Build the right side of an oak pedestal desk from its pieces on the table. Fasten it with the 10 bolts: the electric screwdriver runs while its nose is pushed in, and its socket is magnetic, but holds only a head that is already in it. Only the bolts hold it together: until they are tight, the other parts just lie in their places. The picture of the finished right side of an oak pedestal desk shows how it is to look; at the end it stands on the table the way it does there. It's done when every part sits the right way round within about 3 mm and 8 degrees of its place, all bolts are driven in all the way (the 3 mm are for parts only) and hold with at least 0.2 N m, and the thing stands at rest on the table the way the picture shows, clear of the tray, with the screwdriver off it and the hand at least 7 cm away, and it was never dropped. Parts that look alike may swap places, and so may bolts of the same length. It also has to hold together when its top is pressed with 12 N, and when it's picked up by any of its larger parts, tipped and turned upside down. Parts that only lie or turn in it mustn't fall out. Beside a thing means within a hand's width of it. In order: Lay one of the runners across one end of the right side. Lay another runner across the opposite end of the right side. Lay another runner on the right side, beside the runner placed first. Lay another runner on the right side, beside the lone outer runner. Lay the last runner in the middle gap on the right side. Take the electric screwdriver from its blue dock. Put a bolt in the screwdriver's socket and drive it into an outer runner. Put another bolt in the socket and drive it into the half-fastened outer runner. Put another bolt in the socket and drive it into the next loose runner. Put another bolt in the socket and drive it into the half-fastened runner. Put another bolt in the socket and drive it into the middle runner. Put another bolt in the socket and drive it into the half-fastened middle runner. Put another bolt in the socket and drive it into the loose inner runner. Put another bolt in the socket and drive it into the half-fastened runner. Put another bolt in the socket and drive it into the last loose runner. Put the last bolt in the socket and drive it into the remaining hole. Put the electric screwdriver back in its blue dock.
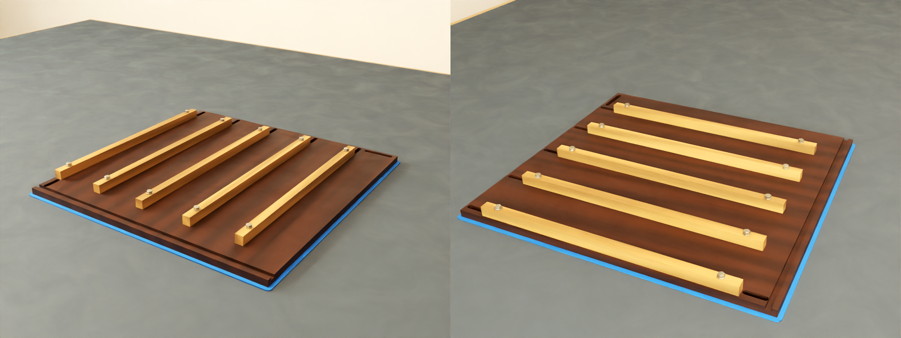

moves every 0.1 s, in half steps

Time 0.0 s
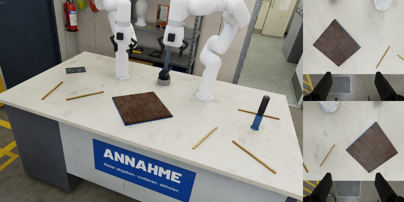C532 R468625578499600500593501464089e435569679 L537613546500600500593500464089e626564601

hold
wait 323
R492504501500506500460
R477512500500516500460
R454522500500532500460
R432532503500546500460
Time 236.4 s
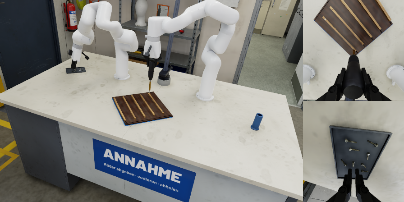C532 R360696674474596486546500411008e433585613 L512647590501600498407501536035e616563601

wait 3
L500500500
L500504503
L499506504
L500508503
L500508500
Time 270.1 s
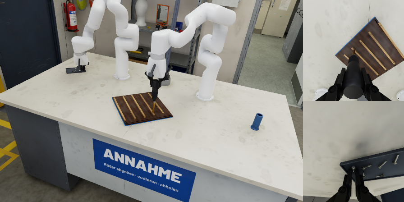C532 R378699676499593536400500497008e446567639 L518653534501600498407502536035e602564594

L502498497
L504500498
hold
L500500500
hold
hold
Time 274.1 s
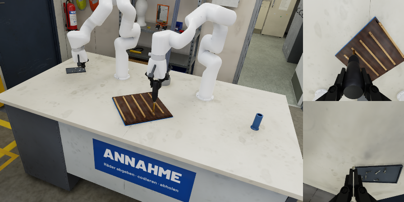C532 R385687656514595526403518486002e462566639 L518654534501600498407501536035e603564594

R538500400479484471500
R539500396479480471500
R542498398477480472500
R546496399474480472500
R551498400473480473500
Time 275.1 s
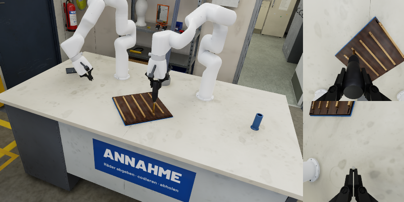C532 R410687608552585497430541442002e443565655 L518654534501600498407501536035e603564594

R572500421463480476500
R577500421460482476500
R578498424460484476500e423530534
R579496425459484478500
R580496428456484481500
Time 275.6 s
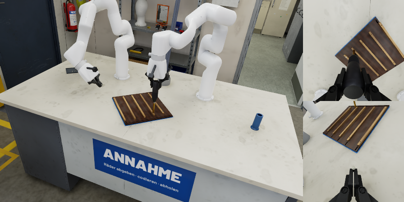C532 R431686585573565481453528416002e423572664 L518654534501600498407501536035e603564594

R577494431457488484500e428546517
R580490430459488488500
R577492438465490493500
R565500452477496497500
R557510466487498497500
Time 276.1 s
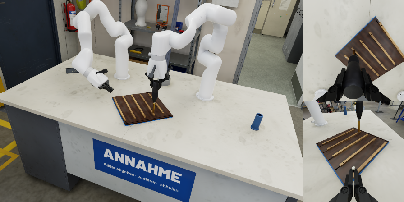C532 R451685569582549470464504407002e407584665 L518654534501600498407501536035e603564594

R551516474491500498500e473526473
R539518480494500501500
R532516485
R517510491
R508504496
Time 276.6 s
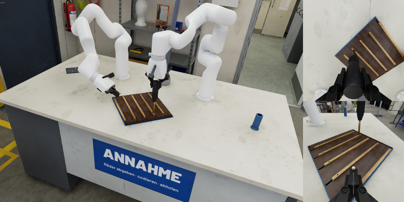C532 R461689564583547469465500406002e401589659 L518654534501600498407501536035e603564594

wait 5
R500500500
hold
hold
hold
hold
L502510501
L500512503
hold
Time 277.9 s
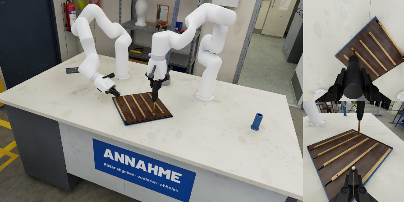C532 R461689564582548469465500406002e401589659 L518654534501600498407501536035e603564594

hold
L502510501
hold
hold
L502510501
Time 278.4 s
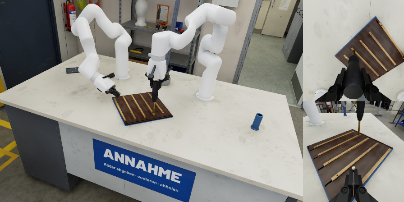C532 R461689564582548469465500406002e401589659 L518654534501600498407502536035e602564594

hold
hold
L502510501
hold
hold
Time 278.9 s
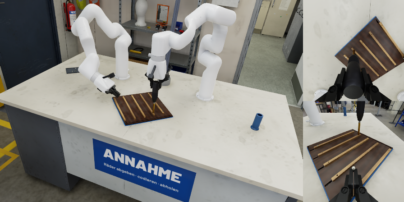C532 R461689564582548469465500406002e401589659 L518655534501600498407502536035e602564594

L502510501
hold
L502512501
hold
hold
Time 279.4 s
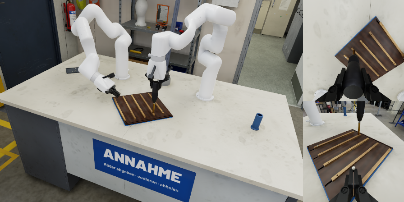C532 R461689564582548469465500406002e401589659 L518655534501600498407502536035e602564593

L503510502
hold
L503512502
hold
hold
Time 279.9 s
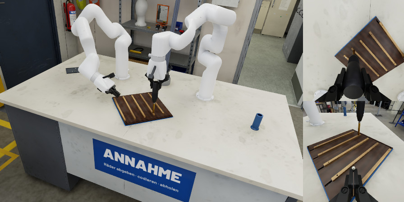C532 R461689564582548469465500406002e401589659 L518655534501600498407501536035e602564594

hold
hold
hold
hold
hold
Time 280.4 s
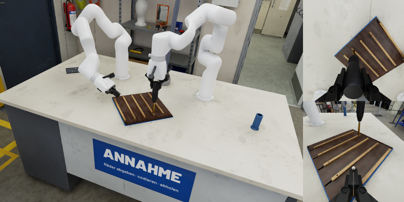C532 R461689564582548469465500406002e401589659 L518655534501600498406501535035e602564594

hold
hold
hold
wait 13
L502502501
L500486500
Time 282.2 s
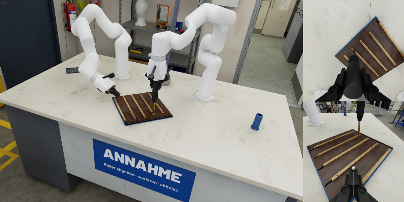C532 R461689564582548469465500406002e401589659 L518654534501600498407501536035e602564594

L498472499
L494460501
L479452507500498500500
L462462519500496500500
L441472530500496500500
